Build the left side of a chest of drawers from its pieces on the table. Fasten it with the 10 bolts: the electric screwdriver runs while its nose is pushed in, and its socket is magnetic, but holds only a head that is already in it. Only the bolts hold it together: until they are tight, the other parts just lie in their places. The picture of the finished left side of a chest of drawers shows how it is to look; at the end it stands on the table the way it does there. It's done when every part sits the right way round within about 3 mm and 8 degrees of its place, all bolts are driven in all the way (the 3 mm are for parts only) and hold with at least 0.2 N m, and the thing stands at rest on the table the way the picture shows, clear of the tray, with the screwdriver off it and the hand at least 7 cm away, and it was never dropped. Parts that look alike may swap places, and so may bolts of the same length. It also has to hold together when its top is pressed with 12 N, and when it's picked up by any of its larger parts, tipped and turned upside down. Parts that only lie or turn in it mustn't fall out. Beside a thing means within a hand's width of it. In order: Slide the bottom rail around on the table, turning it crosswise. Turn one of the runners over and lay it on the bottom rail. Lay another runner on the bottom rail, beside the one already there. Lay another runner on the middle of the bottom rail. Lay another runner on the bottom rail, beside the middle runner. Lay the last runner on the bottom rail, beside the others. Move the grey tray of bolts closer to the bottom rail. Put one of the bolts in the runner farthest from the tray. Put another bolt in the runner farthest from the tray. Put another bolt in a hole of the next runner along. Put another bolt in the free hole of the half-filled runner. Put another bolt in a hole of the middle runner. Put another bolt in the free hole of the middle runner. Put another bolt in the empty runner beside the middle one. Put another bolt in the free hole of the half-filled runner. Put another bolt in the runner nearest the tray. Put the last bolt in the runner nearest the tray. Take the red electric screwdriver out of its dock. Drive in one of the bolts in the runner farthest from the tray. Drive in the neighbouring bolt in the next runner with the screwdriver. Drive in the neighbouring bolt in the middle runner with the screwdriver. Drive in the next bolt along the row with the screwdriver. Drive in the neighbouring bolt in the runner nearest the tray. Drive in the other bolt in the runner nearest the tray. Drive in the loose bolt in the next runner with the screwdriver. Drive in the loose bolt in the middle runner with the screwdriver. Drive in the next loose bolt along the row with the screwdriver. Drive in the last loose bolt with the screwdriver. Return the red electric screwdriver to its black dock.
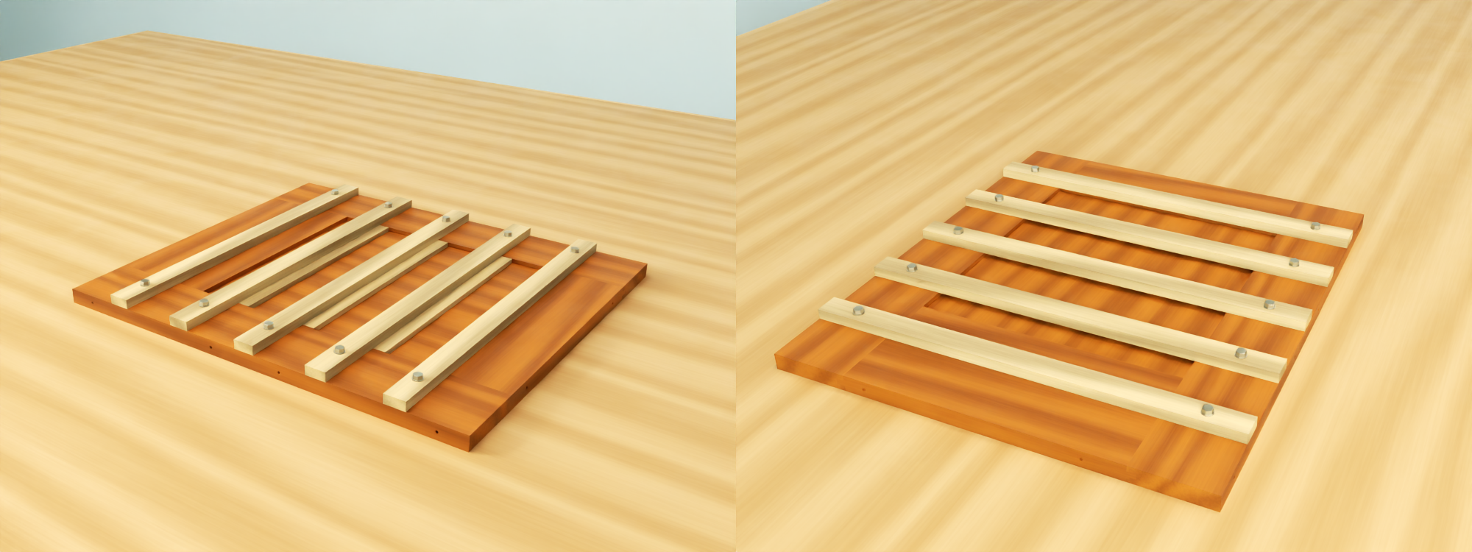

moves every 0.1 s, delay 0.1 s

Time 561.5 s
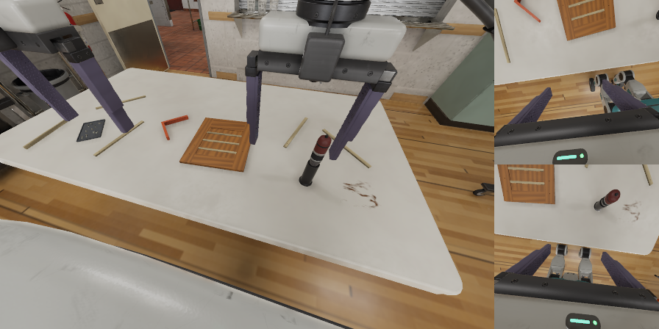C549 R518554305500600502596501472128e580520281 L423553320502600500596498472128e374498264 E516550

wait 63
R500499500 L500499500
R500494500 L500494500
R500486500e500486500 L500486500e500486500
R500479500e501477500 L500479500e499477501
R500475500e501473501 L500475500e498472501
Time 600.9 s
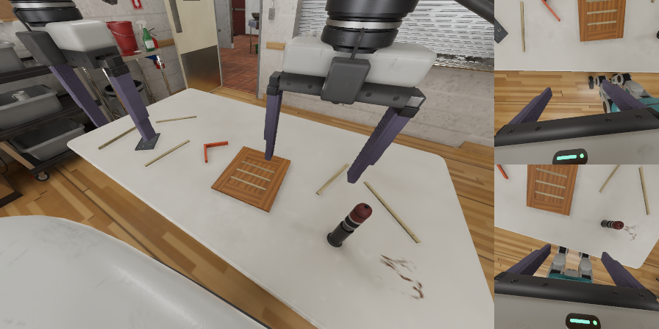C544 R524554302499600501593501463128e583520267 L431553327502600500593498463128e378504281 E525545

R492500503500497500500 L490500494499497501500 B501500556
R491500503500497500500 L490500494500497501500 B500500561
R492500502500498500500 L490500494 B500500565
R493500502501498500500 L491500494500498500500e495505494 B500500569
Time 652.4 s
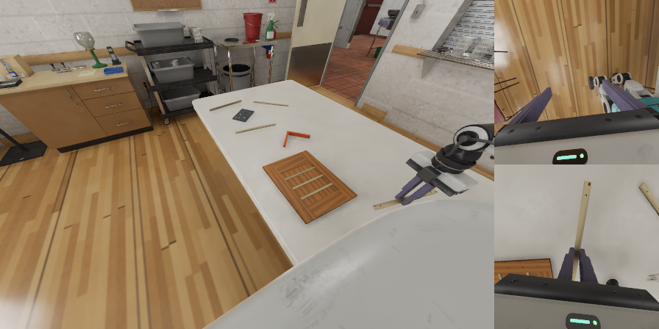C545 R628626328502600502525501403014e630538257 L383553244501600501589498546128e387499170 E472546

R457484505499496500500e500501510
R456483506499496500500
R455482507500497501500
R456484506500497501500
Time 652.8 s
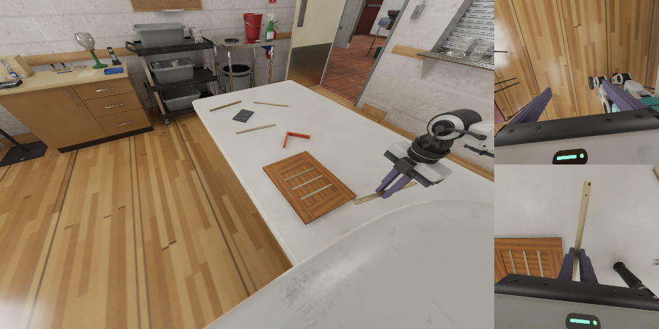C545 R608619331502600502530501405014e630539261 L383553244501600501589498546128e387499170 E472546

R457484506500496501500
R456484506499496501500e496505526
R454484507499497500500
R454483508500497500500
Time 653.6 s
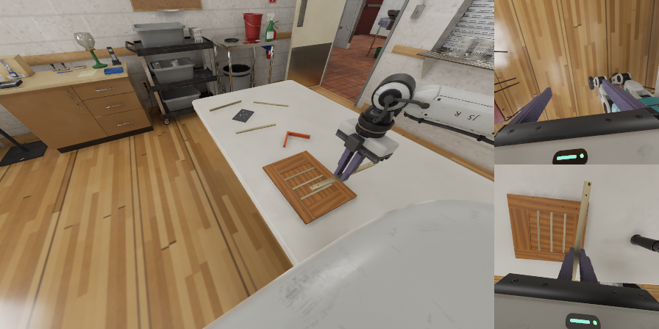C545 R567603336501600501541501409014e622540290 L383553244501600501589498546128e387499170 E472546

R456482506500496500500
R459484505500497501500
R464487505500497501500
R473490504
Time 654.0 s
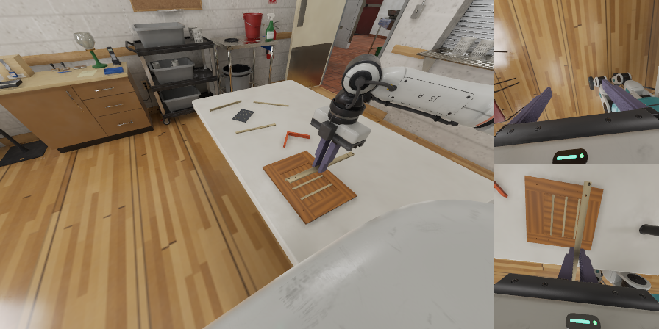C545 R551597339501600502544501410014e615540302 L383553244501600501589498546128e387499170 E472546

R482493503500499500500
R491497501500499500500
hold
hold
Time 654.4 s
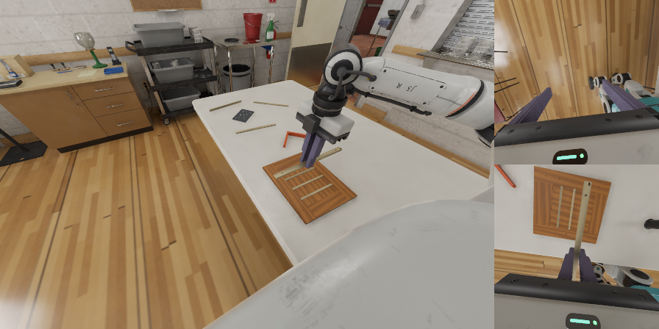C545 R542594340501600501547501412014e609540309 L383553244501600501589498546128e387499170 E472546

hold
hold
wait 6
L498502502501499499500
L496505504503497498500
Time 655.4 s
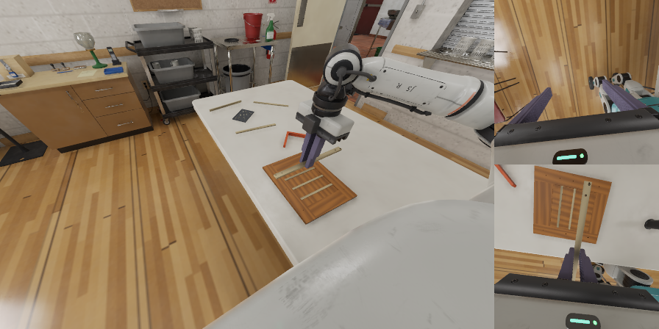C545 R542594340501600501547501412014e609540309 L383553244501600501589498546128e387499170 E472546

L492509508506494497500e496511494
L489513512509491496500
L486517516511489495500e493521490
L484521520513488494500e492525489
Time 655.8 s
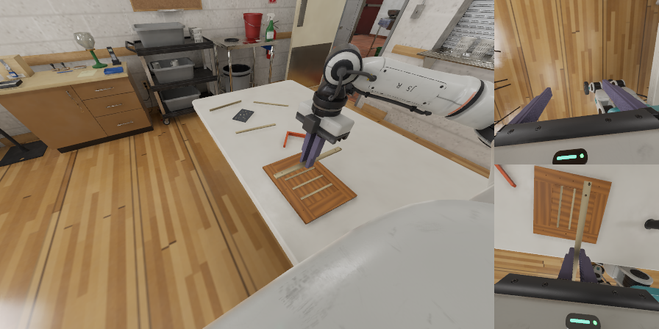C545 R542594340501600501547501412014e609539309 L379557247505599510584490553128e385504168 E472546

L483525524515486492500e490531490
L484528530516485490500
L486531535517485489500
L489534540517485489500
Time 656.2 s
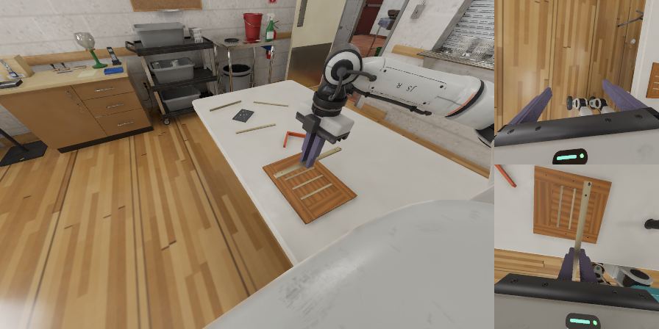C545 R542594340501600501547501412014e609540309 L372568257513593533569467565128e381517164 E472546

L493535545517485488500e490542505
Re501498499 L500535550516486487500
L508534555516488487500
L516532559515490487500e492544522
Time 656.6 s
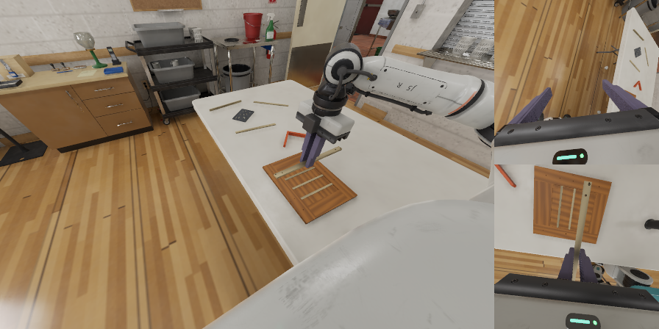C545 R542594340501600501547501412014e609539309 L370583276520579558545440566128e376536166 E472546

L525528561515492487500e493540527
L534521561514494487500e494534531
L542518558512497488500e496532534
L547512555512499489500e499526536
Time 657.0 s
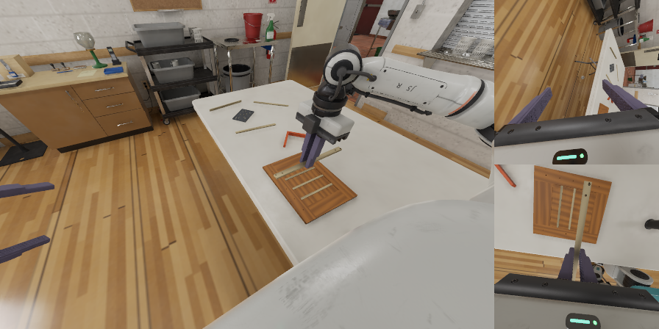C545 R542593340501600501547501412014e609539309 L380595302527560576523420555128e373555178 E472546

L551508550511500490500e501522536
L553503543510501491500e501517535
L553500536509502493500e502513533
L549498530508503494500e503510531
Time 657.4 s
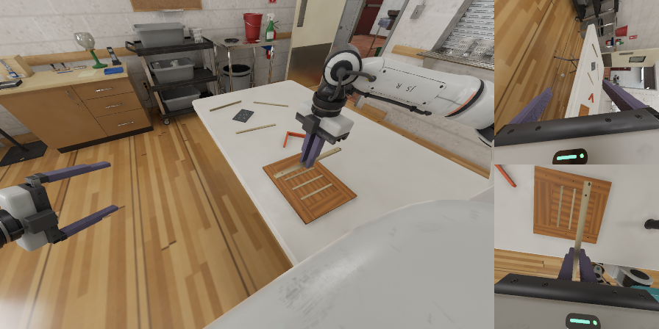C545 R542594340501600501547501412014e609539309 L405600326536540584509409540128e373567198 E472546

L544496523507504495500e503507527
L537497517505503496500
L529497512504503497500e503502517
L520497507
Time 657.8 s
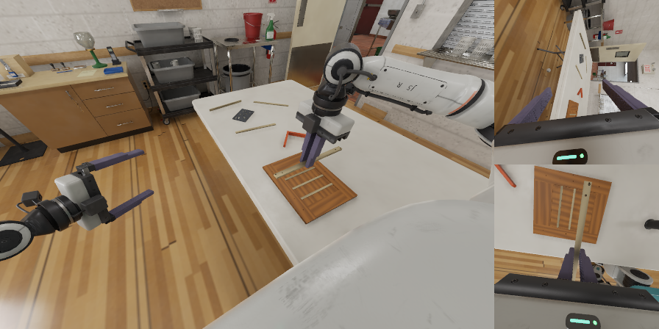C545 R542593340501600501547501412014e609539309 L422599335542531586505405532128e374569207 E472546

L510498503501501499500
hold
hold
hold
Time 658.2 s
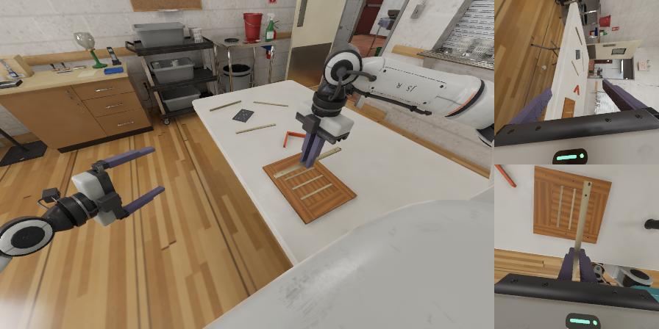C545 R542594340501600501547501412014e609539309 L427598337544528585503404529128e375569210 E472546

hold
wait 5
L501500501
L507499503501501500500
L518498506503502499500e502502511
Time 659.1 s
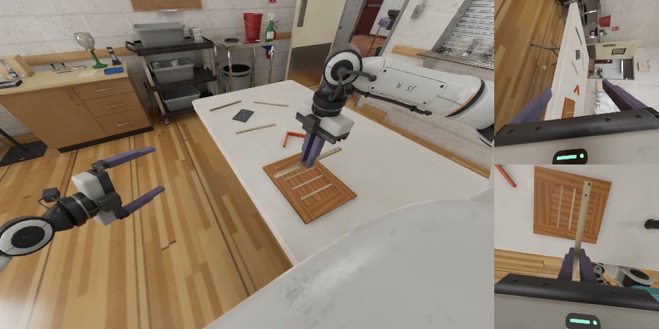C545 R542594340501600501547501412014e609539309 L428598337545528585503404529128e375569210 E472546

L532497509504503497500e504500519
L547494511506506496500e506499527
L559492510507508496500e508497534
L568492505508510496500e511494539
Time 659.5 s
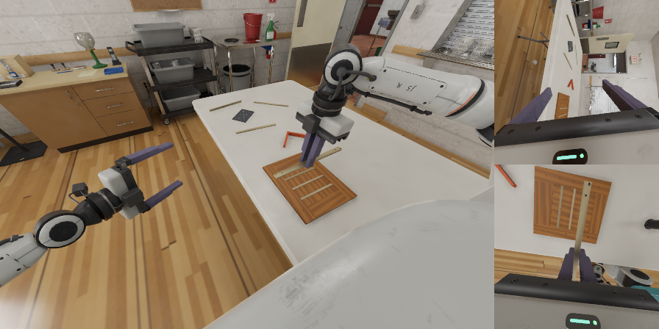C545 R542594340501600502547501412014e609539309 L444597341551519584501402522128e376569218 E472546

L575491499508513496500e513490542
L577493491508515497500e516487543
L575494482508516498500e518484542
L569497475508517498500e519481539
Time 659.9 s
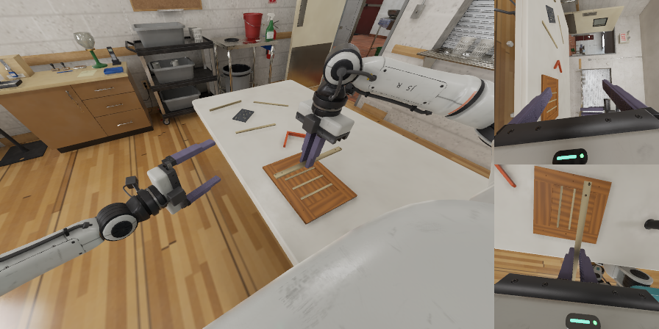C545 R542593340501600501547501412014e609539309 L481593338570504571499400508128e384564240 E472546

L559500471506517499500e520479535
L548502469505516500500e519479530
L537504471503514500500e517481524
L526505477502511500500e514485518
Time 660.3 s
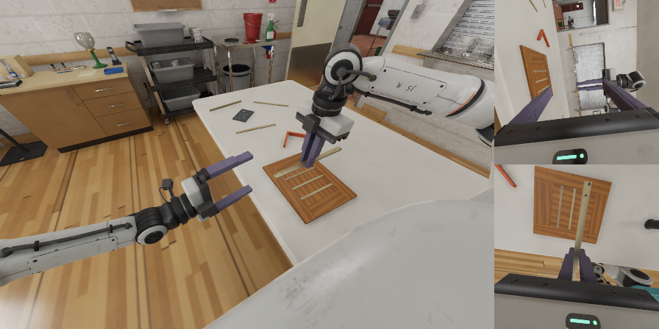C545 R542594340501600501547501412014e609539309 L501593327584499555498400500128e391557251 E472546

L515504485502507501500
L507502492501504501500
hold
L500500500
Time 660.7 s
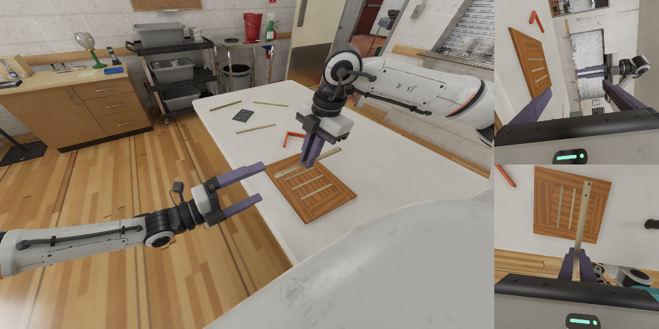C545 R542594340501600501547501412014e609539309 L507595322588498547499400498128e395554256 E472546

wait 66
L500500500500500500460
L502500501500500500460
L505500503500500500460
L510500505499500500500
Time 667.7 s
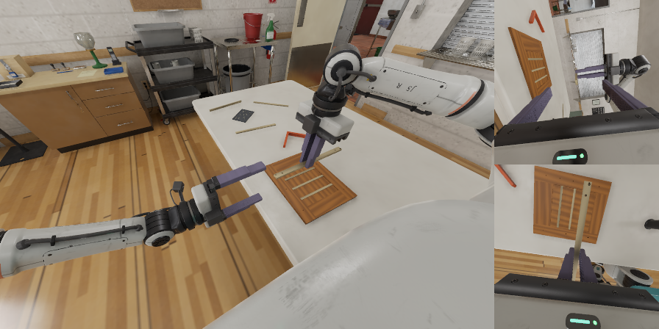C545 R542594340501600501547501412014e609539309 L507595322588498547499400498128e395554256 E472546

L514501507499500500460e511502509
L515501508499500500460
L515501508500500500460
L514500507500499500473
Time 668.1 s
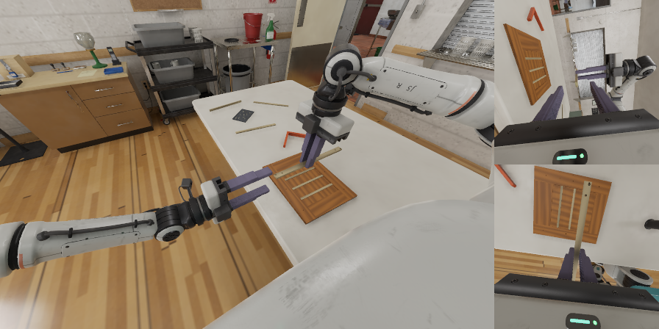C545 R542594340501600501547501412014e609539309 L512595325589499546499400500057e399555260 E472546

L512500507
L511500507
L511500506
L509500505
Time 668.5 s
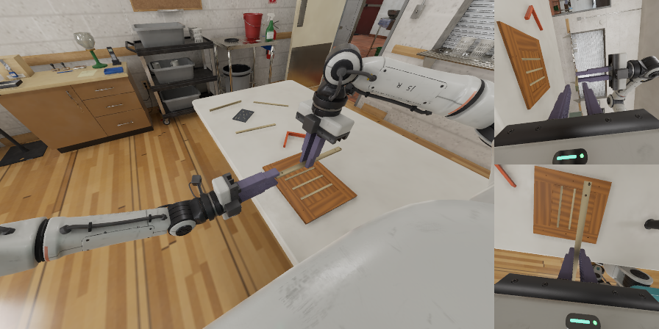C545 R542594340501600501547501412014e609539309 L518595328588499547499400500030e403557262 E472546

L507500503
L504500502
hold
hold
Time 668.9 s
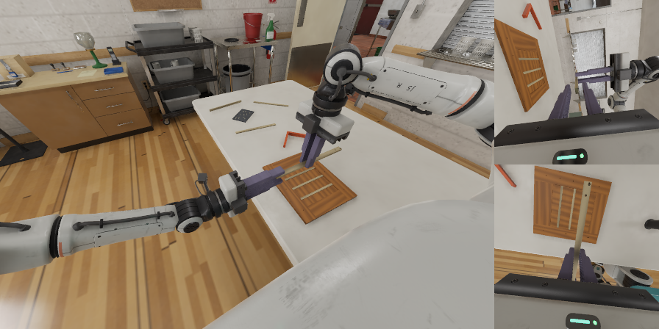C545 R542594340501600501547501412014e609539309 L521595329588499547499400500030e406558263 E472546

L500500500500500500470
hold
hold
hold
hold
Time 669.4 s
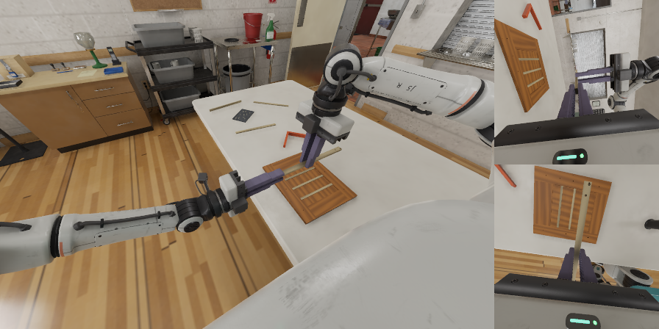C545 R542594340501600501547501412014e609539309 L521595330588499547499400500006e406558263 E472546

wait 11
R500500500500500500531
hold
hold
hold
hold
hold
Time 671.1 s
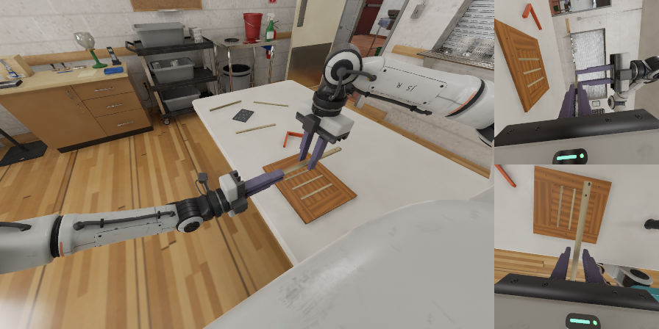C545 R542594340501600501547501412041e609539309 L521595329588499547499400500006e406558263 E472546

L500500500501500501500
L500500500507500504500
L500500500516501508500e500499500
L500500500527501515500
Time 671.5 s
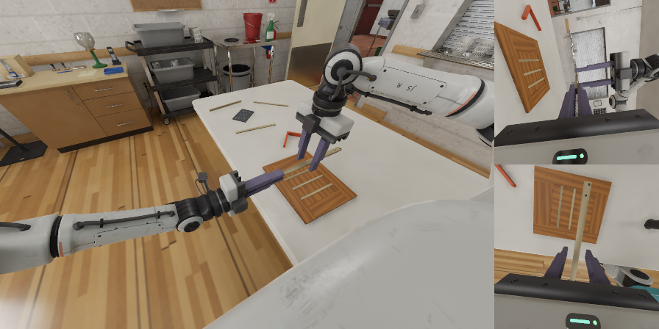C545 R542594340501600501547501412045e609539309 L521595330588499547503400492006e406559263 E472546

L500500500536500519500e498506497
L500500499539500520500
L500500500540500521500
L500500500541500522500
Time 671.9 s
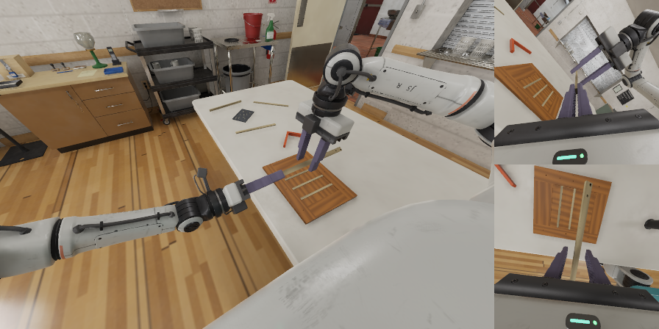C545 R542594340501600501547501412045e609539309 L521595330589499546526418449006e405561262 E472546

L500500500543500523500
L500500500543501523500
L499500500543501523500e498511494
L499500500544500523500
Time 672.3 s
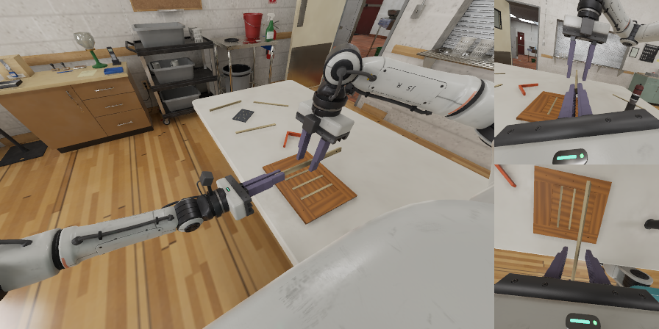C545 R542594340501600501547501412045e609539309 L521595330589500545544476414006e404567259 E472546

L500500500544500523500e500514492
L500500500543500523500
L500500500543500522500
L500500500541500522500
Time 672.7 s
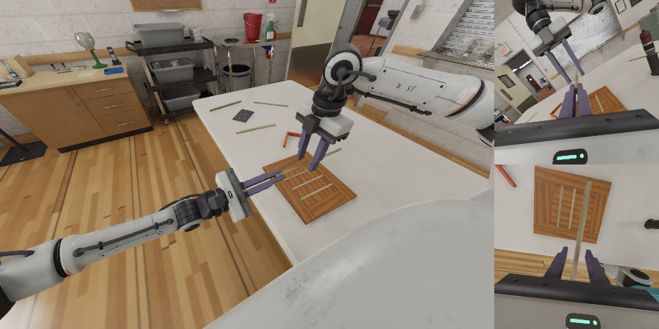C545 R542594340501600501547501412045e609539309 L521595330589502546537557426006e404575255 E472546

L500500500540500521500
L500500500540501521500
L500500500538501520500
L500500500529500515500
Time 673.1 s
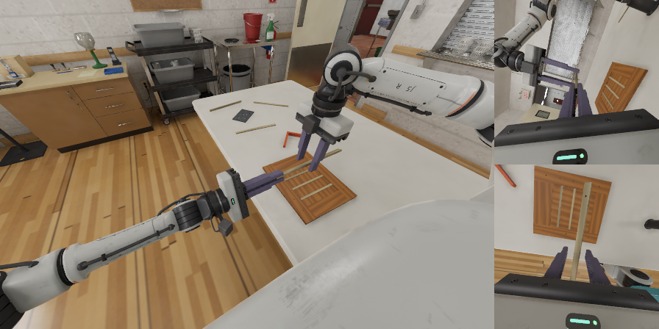C545 R542594340501600501547501412045e609539309 L521594330589502546515594468006e404578253 E472546

L500500500518500509500
L500500500508500504500
L500500500502500501500
hold
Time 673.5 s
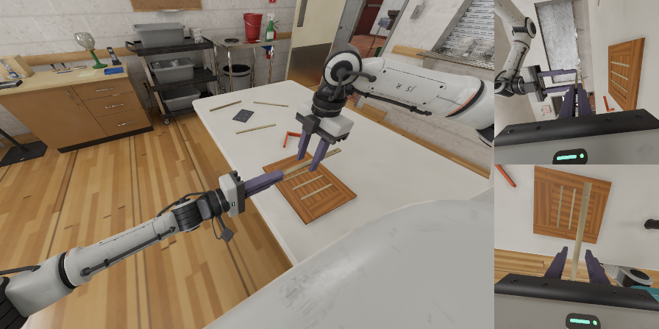C545 R542594340501600501547501412045e609539309 L521594330588502547499600498006e405580252 E472546

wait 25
R501500499500500500460
R501500499500500500460
R500500500500500500460
R500500500500500500462
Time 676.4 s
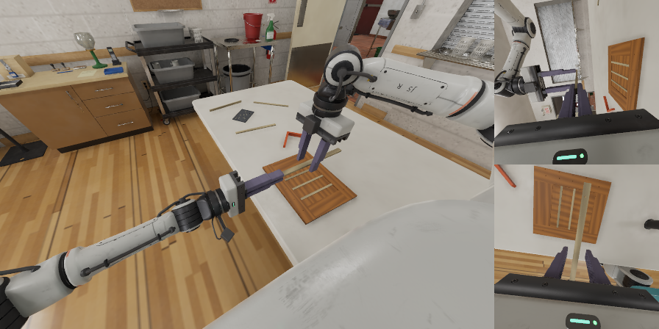C545 R543594340501600501547501412039e609539309 L521594330588502547499600498006e405580252 E472546

hold
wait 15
L500500500500500500524
hold
hold
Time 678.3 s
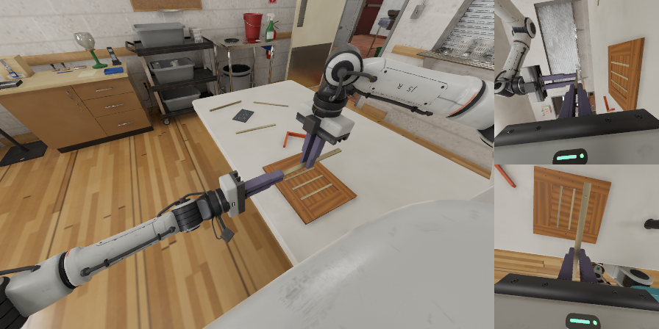C545 R543594340501600501546501411014e609539309 L521594329588502547499600498006e405580252 E472546

hold
hold
hold
L498500499
L494500496
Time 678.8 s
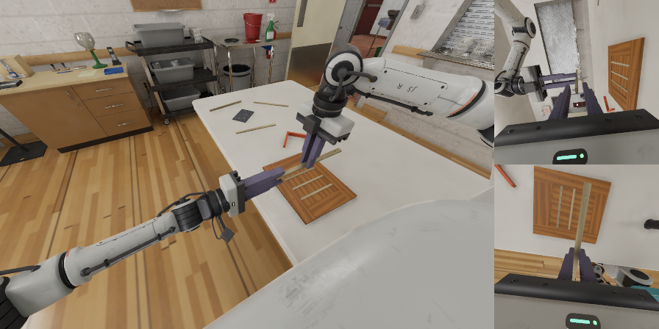C545 R543594340501600501547501412014e609539309 L521594330588502547499600498030e405580252 E472546

L487499493
L478499488
L470500484e474491483
L466500482
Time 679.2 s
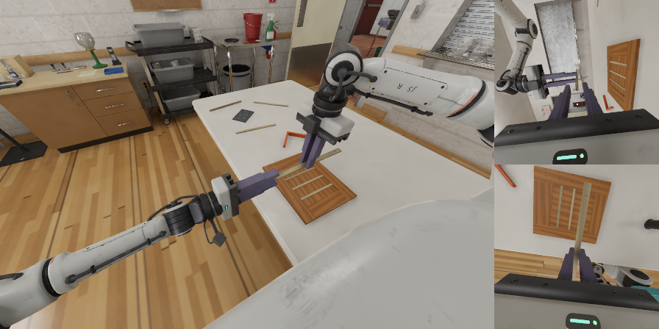C545 R543594340501600501547501412014e609539309 L513594325588502547498600498030e396578246 E472546

L468499484
L478499488
L488500493
L496500497
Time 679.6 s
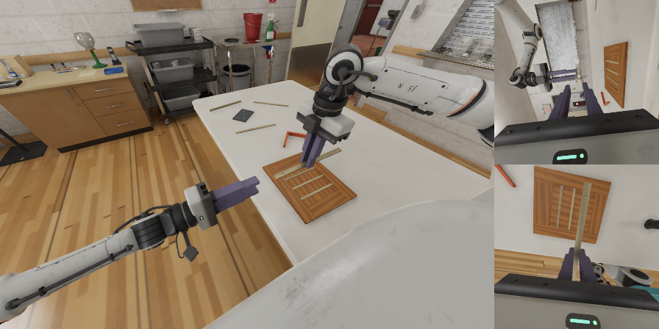C545 R543594340501600501547501412014e609539309 L502593320588502547498600498030e389575240 E472546

hold
L500500500
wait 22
R500501500
R502506501
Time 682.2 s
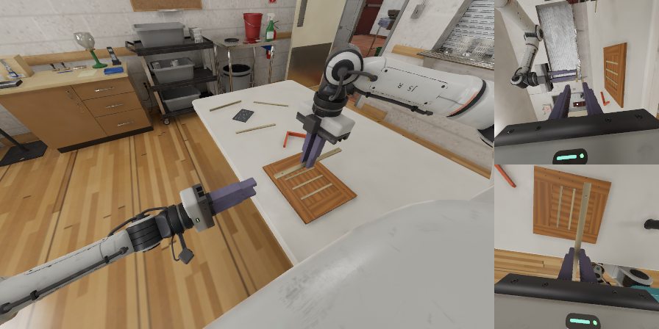C545 R543594340501600501547501412014e609539309 L501593319588502547499600498030e388574239 E472546

R506512503
R511519505
R515527507500501500500
R518533509
